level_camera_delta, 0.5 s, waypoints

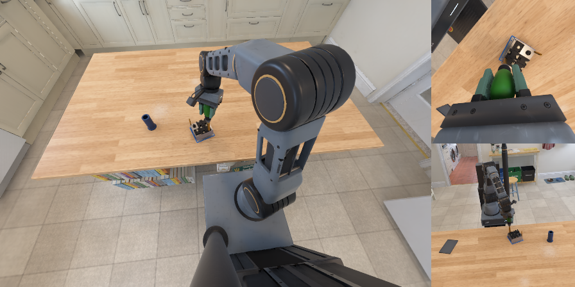R -34 469 397, -12 96 -24, -91 0 42, 34. Base. Camera 654, 0 88 47, 100 0 0

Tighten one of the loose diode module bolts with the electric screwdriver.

R500506500500500500466 B500500500
